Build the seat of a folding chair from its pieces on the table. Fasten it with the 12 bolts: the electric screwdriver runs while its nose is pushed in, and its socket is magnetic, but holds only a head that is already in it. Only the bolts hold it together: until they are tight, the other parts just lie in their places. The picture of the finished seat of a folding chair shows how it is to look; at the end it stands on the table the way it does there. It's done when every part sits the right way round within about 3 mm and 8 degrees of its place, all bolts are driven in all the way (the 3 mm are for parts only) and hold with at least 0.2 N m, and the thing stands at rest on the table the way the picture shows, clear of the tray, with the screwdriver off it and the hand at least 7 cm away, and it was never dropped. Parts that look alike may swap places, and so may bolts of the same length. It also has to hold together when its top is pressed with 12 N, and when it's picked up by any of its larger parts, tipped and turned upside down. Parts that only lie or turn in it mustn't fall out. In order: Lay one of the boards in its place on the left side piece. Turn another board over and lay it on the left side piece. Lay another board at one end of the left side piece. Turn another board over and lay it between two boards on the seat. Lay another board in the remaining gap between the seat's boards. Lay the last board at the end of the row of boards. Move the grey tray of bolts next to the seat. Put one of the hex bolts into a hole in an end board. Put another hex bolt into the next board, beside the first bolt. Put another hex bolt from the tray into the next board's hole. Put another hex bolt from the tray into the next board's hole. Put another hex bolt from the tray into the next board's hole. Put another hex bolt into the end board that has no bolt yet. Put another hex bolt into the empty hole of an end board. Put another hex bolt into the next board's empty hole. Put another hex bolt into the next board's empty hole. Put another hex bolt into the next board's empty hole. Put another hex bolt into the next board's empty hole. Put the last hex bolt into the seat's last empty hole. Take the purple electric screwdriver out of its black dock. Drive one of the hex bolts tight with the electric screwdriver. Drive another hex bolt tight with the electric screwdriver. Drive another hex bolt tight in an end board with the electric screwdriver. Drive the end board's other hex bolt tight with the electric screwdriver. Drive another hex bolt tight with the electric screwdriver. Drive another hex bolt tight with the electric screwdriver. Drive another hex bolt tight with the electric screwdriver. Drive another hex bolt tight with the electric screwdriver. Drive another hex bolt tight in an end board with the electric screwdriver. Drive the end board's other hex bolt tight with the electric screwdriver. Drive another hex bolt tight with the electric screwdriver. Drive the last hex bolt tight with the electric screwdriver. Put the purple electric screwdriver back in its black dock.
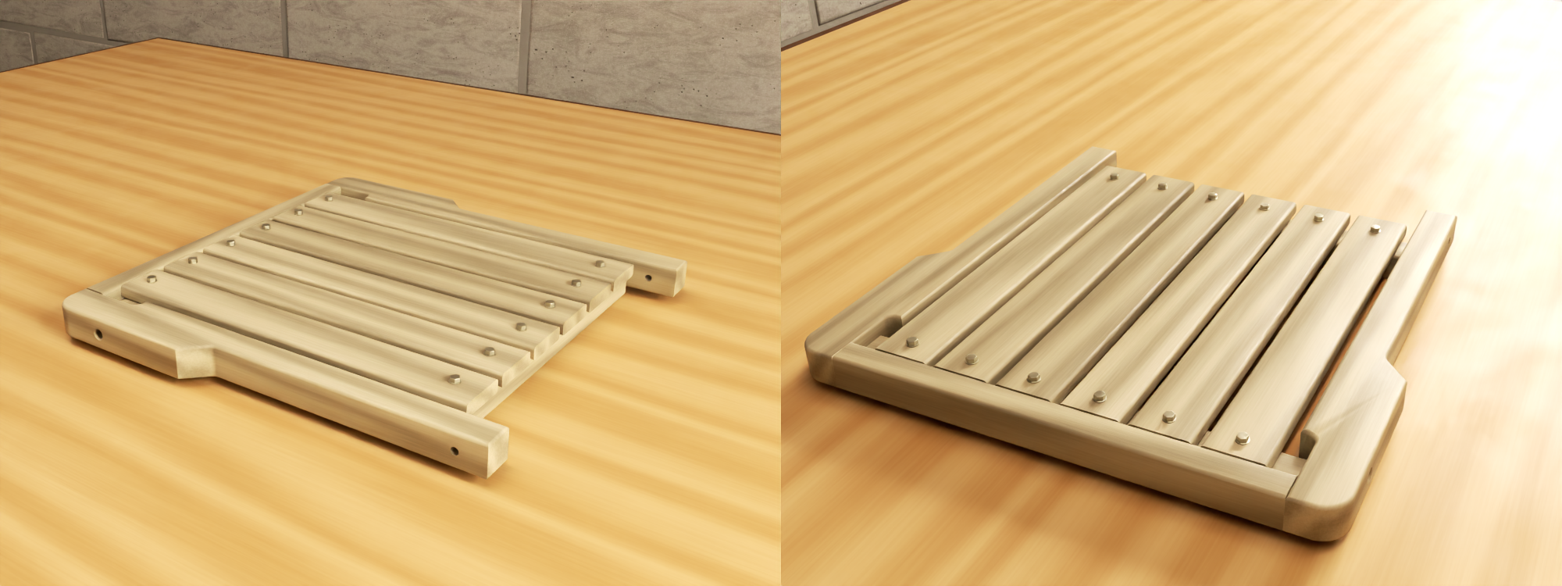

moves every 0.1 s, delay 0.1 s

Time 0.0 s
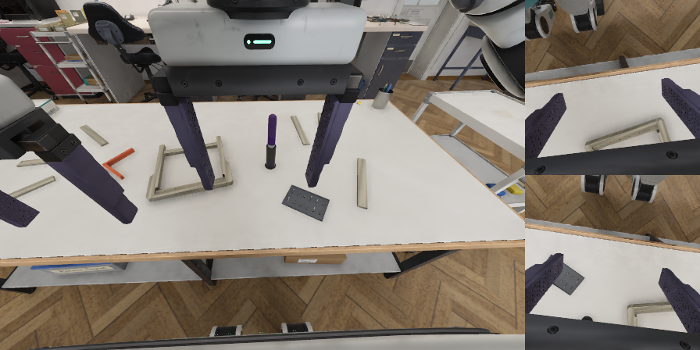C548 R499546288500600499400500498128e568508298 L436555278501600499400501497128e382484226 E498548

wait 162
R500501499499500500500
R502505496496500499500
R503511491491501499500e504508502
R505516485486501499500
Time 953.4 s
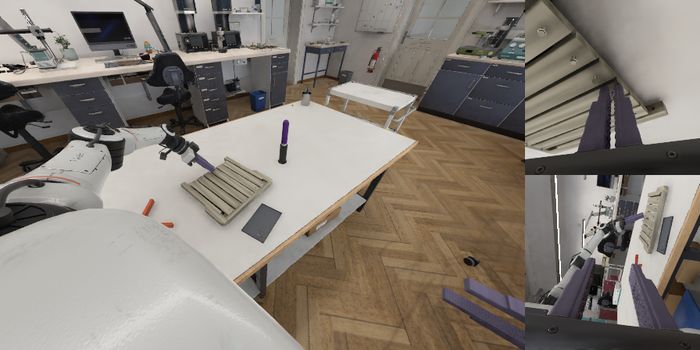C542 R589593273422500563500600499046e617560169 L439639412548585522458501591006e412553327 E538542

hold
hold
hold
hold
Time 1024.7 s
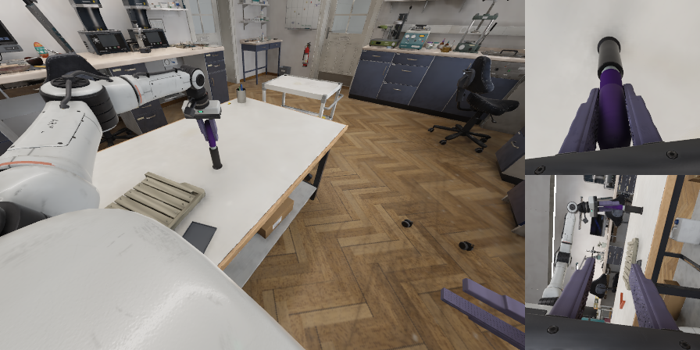C542 R590594273422500563500600499046e617561169 L444600417501597525400501499030e416531331 E538542

L500483500
L501471500
L501465500e503486499
L500463500
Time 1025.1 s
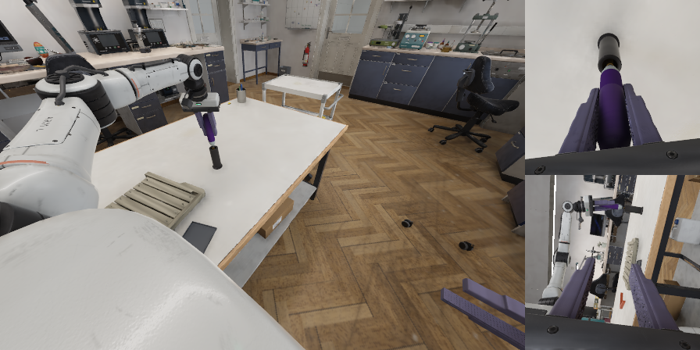C542 R590594273422500563500600499046e617561169 L444591417501597525400501499030e416530330 E538542

L499462499
L500462499
R500500500 L501463500
L501470500
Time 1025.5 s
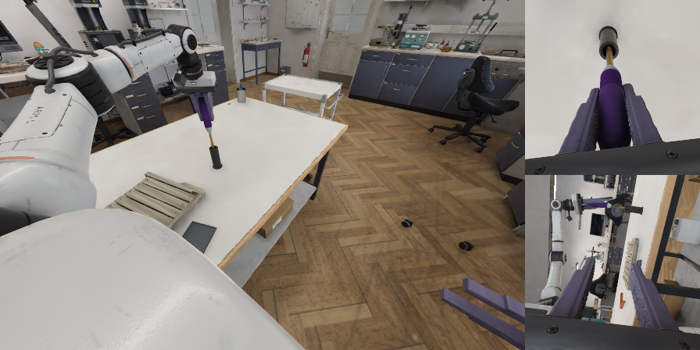C542 R590594273422500563500600499046e617561169 L444575417501597525400501499030e418524330 E538542

L500478500
L500485500
L500489500
L500493501
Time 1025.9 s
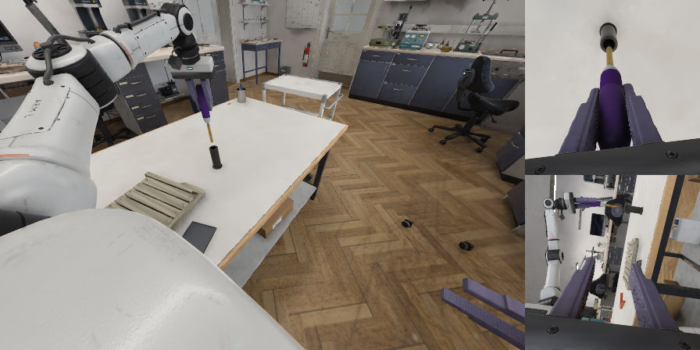C542 R590594273422500563500600499046e617561169 L444566417501597525400501499030e421520331 E538542

L500495500
L500497500
hold
hold
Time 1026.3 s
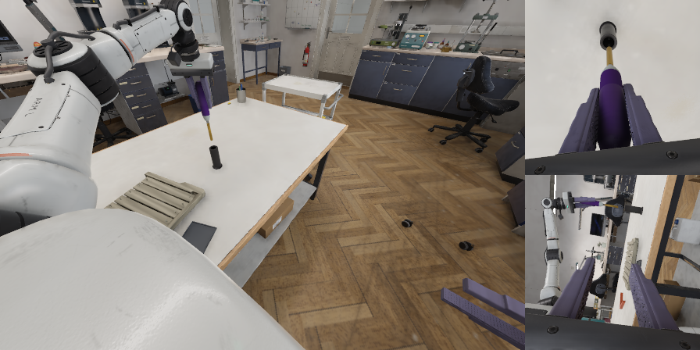C542 R590594273422500563500600499046e617561169 L444564418501597525400501499030e422519331 E538542

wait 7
B501500500
B508500500
B520500500
B533500500
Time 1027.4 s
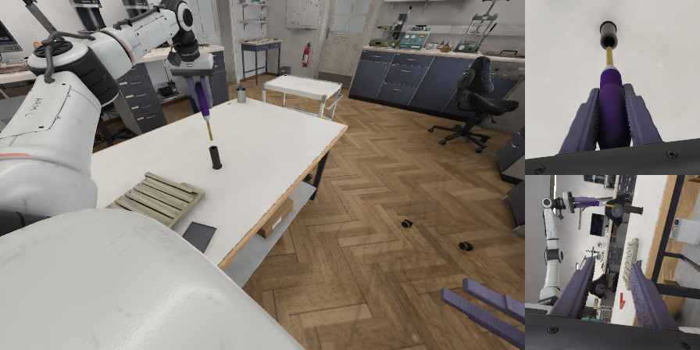C542 R590594273422500563500600499046e617561169 L444564418501597526400501499030e423519332 E538542

B544500500
B553500500
B559500501
B561500501
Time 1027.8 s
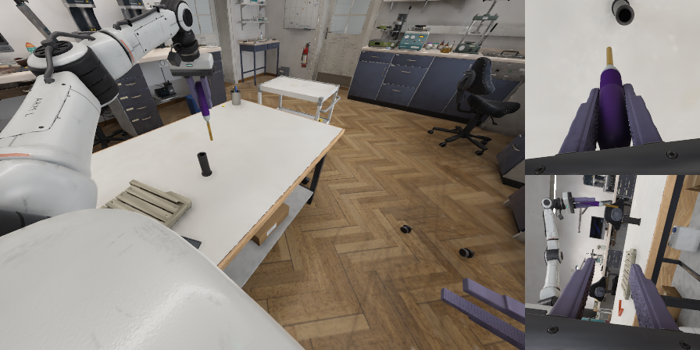C542 R590594273422501563500600499046e617561169 L444564418501597526400501499030e422519331 E538542

B560500500
B557500500
B550500500
B541500500
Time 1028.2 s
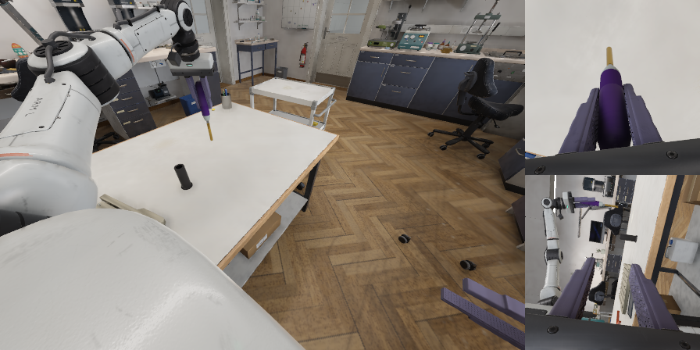C542 R589594273422501563500600499046e616561169 L444565418501597525400501499030e422519331 E538542

B530500500
B517500500
B505500502
R498499500 L495497497501499500500 B499500507
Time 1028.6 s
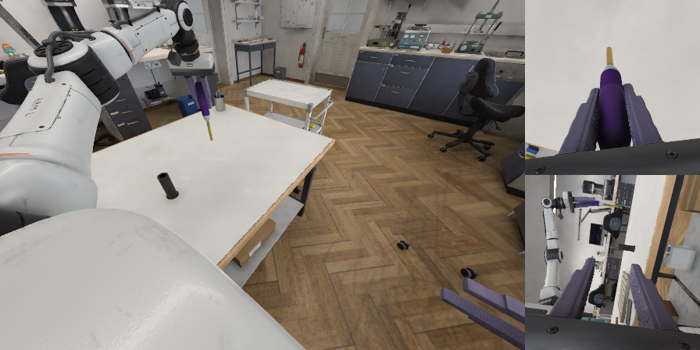C542 R589594273422501563500600499046e616561169 L444565417501597525400501499030e422519331 E538542

R496499505500499500500 L487498496501498500500 B498500516
R494500510500497500500 L480500495500497499500 B500500525
R492500513500496500500 L475500494499497499500e485500493 B501500534
R491500513500496500500 L473499493499496500500 B501500542
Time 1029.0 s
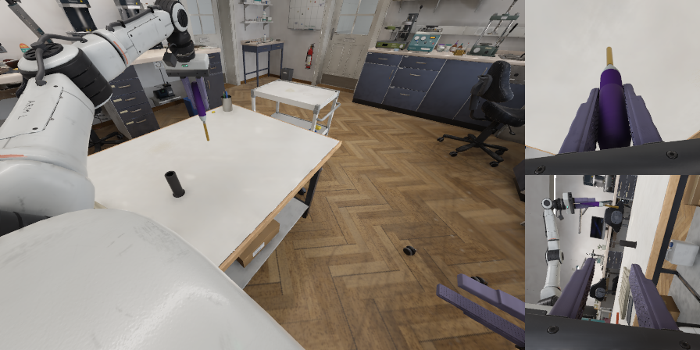C542 R588594276421500561500600499046e617562172 L440564416500597526400501496030e418520330 E538542

R491500512500496500500 L473498492500496500500 B500500550
R491500512500497500500 L475499492500497500500 B500500557
R491500511500497500500 L477499492500497500500 B500500564
R493500509500497500500 L479499493500497500500 B501500569
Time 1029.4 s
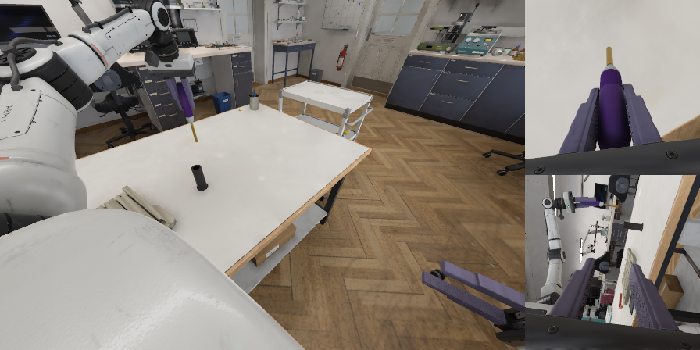C542 R584594281417500556499600499046e617565179 L428564413499597525400501491030e411521326 E538542

R494500508500497500500 L482499494500497500500 B500500573
R495500507 L486499495 B500500576
R495500505500499499500 L489499495500498500500 B500500578
R497500503500499499500 L491499496 B500500579
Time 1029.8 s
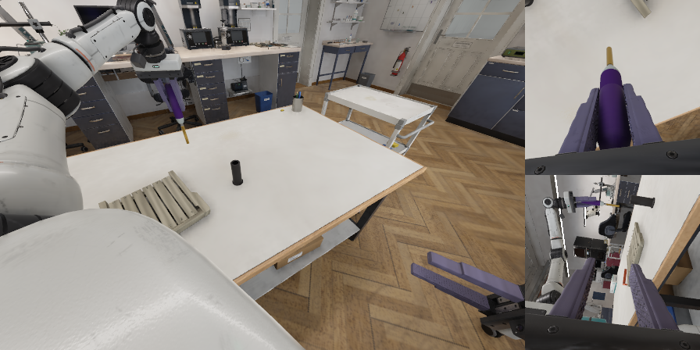C542 R582594285415500553499600499046e617566184 L420564410498597525401501487030e406523323 E538542

R499500502 L494498498500499501500 B500500579
R499500501 B500500578
R501500500 L502499499 B500500576
R502500498 L505499501500501500500 B500500573
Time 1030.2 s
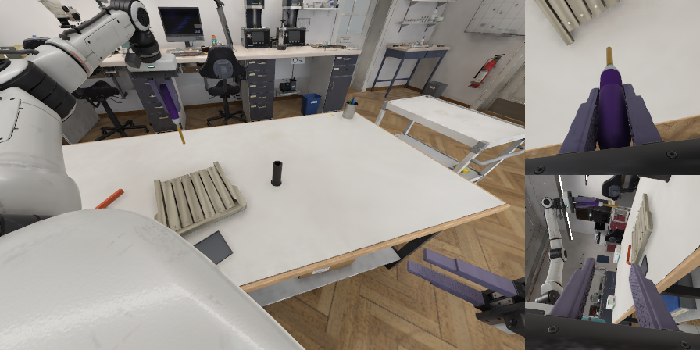C542 R580594286414501552500600499046e617566186 L417564409497597525401501485030e405524323 E538542

R503500496500501500500 L508499502 B500500568
R504500494500502500500 L511499503500501500500 B500500562
R506500493500503500500 L515498505500502500500 B500500556
R506500492500503500500 L518498505500503500500 B500500550
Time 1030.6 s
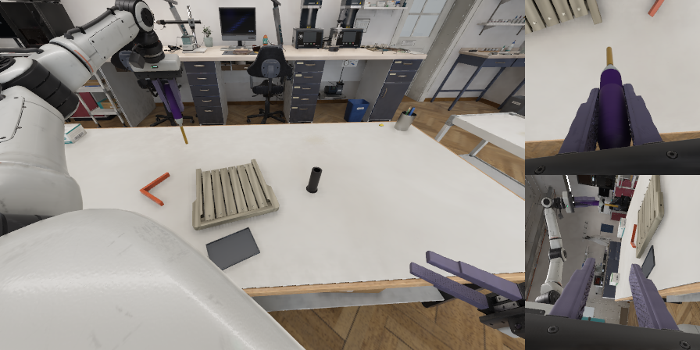C542 R582594285415501553500600499046e617566184 L420564410498597525401501487030e407523324 E538542

R507500491500503500500 L520499506500503501500 B500500542
R508499489500503500500 L521499507500503500500 B500500534
R509500488500503500500 L525498507500503500500 B500500525
R509501487500504501500 L527498507500504500500 B500500516
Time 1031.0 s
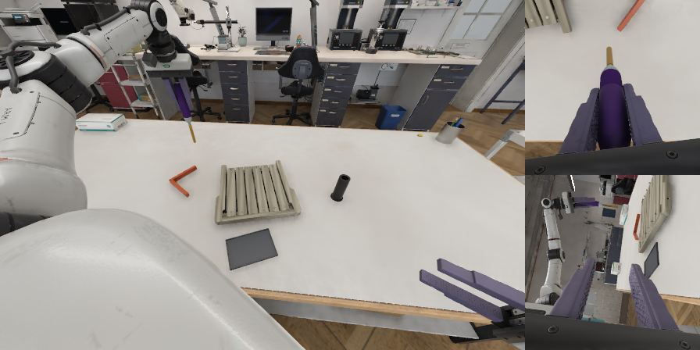C542 R585594281418501557500600499046e617564178 L429564413499597525400501491030e412521327 E538542

R509500486500504501500 L528499507500504501500e518492507
R509500487500504500500 L527499506500504500500
R507500489 L522498505501503500500
R503500493500501500500 L513499502
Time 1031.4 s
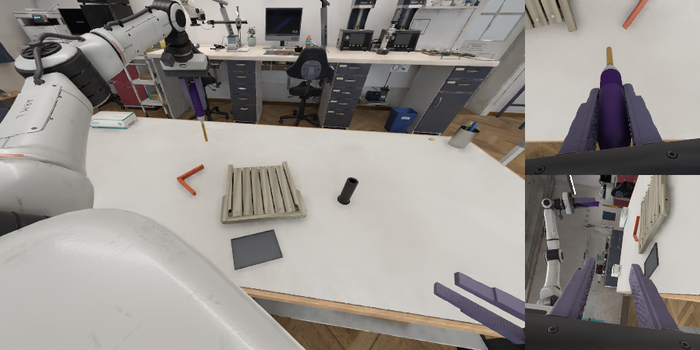C542 R588595275421501562500600499046e617563171 L441565417500597525400501497030e420519330 E538542

R501499498500501500500 L505499501
hold
R500500499
hold
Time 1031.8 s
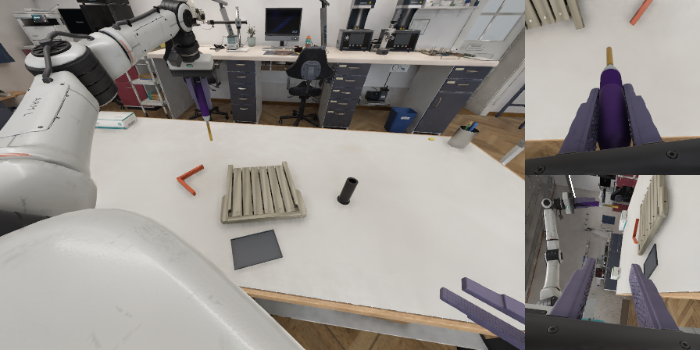C542 R589594273422501563500600499046e616562169 L444565417500597526400501498030e422519331 E538542

hold
hold
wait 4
L502499497
L511501486500502500500
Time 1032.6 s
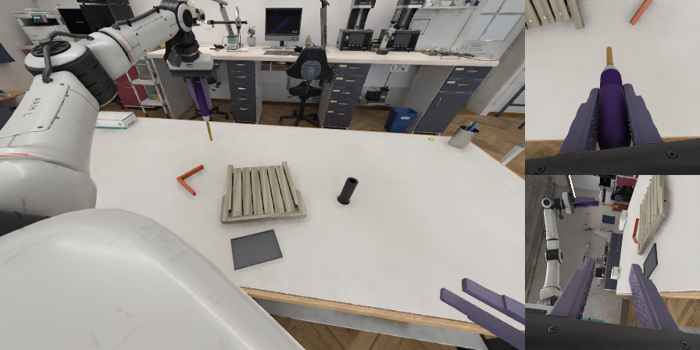C542 R589594273422501563500600499046e616562169 L444565417500597526400501498030e422519331 E538542

L521503473500505500500
L527504464500506500500
L529505461499507500500
L530505461499507499500
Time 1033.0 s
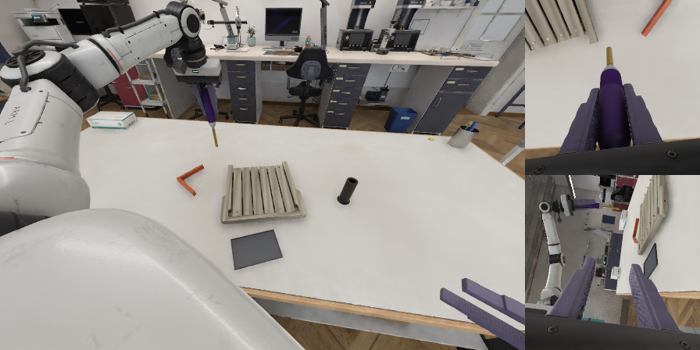C542 R589594273422501563500600499046e616562169 L454567405501596527400500505030e414522328 E538542

L529505460499507499500e488503493
L529505460499507500500
L530505461499507500500
L530505461499507500500
